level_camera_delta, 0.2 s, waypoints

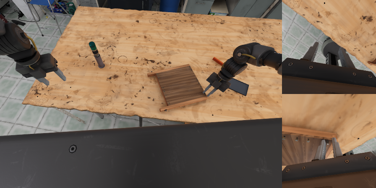R 409 673 334, -28 93 -26, 69 0 -73, 19. L -372 445 284, 0 100 0, 95 0 33, 60. Base. Camera 720, 0 90 44, 100 0 0

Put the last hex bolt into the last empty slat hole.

R499500503500500500501 L500500500 B500500500
